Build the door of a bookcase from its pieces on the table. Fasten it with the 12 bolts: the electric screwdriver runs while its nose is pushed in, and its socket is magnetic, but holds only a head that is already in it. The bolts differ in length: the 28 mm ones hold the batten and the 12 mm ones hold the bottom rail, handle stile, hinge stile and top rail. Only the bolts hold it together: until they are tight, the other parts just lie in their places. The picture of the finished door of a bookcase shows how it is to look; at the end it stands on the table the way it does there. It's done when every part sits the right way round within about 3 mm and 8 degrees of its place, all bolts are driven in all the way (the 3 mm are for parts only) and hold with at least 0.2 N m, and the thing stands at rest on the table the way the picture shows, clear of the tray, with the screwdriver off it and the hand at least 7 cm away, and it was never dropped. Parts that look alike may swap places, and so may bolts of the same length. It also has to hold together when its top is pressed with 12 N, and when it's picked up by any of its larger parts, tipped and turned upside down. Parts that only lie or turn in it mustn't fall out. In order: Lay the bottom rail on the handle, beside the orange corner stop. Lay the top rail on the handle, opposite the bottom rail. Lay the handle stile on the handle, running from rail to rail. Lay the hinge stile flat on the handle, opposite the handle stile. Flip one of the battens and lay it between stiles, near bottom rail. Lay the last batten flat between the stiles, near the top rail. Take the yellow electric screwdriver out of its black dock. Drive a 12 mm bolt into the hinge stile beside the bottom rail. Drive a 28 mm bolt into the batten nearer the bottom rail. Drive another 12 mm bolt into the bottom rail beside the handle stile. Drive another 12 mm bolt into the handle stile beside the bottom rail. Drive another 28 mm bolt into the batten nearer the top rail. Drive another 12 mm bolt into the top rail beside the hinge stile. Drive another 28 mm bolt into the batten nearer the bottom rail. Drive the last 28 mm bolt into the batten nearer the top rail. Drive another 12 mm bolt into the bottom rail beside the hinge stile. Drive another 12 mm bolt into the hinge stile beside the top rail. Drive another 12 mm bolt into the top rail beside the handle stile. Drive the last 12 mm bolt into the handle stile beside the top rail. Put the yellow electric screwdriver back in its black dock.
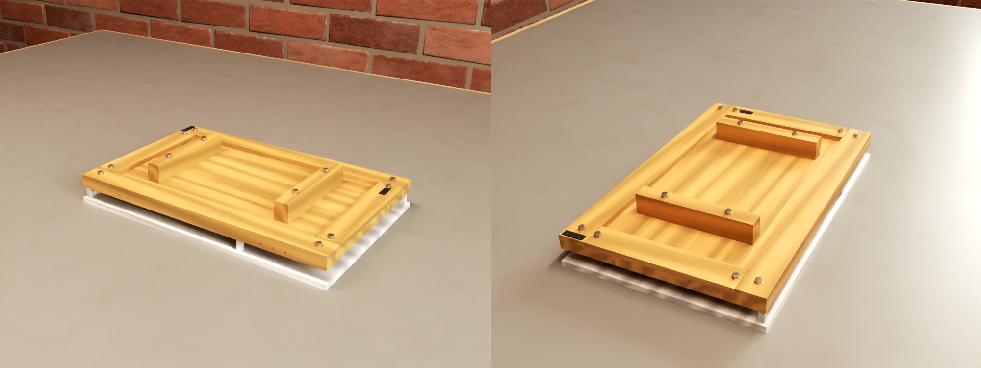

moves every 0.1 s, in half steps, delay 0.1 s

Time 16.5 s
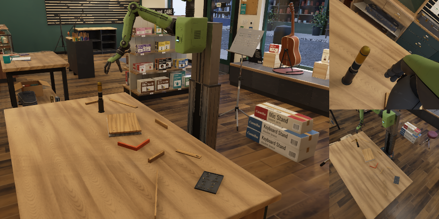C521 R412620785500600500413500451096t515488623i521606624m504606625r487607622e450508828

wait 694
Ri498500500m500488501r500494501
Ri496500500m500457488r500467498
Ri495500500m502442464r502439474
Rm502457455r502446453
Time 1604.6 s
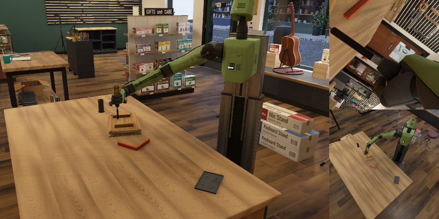C521 R421636653414502449551502414000t535565602i520539566m505538566r490535560e511604724

hold
Rr499508495
hold
hold
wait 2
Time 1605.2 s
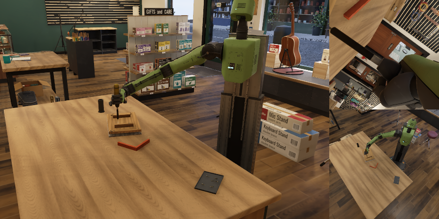C521 R421636653414502449551502414000t535565602i520539566m505538566r490535560e511604724

Ri501508491r499508494
hold
hold
Rm500508494
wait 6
Rr500508493
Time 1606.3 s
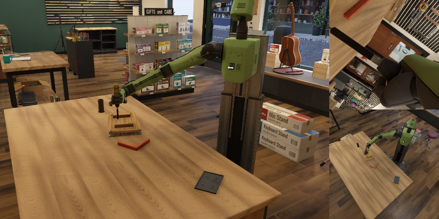C521 R421636653414502449551502414000t535565602i520539566m505538566r490535560e511604724

hold
hold
Ri501508492
Rr499508494
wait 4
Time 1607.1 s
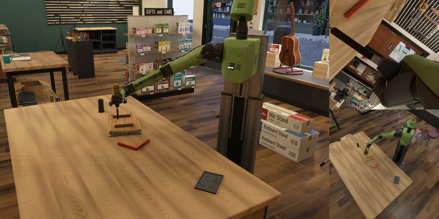C521 R421636653414502449551502414000t535565602i520539566m506538566r490535560e511604724

hold
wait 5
Rm499508495
hold
Rr499508495
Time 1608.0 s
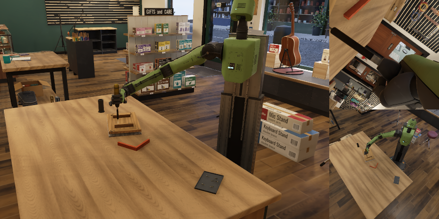C521 R421636653414502449551502414000t535565602i520539566m505538566r490535560e511604724

hold
hold
Rm500508495
hold
hold
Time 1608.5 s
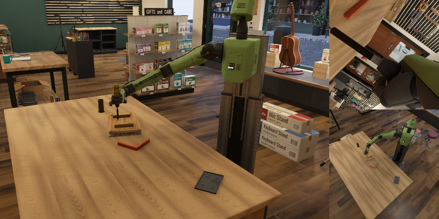C521 R421636653414502449551502414000t535565602i520539566m505538566r490535560e511604724

hold
hold
Rr500508494
hold
Rm501508494
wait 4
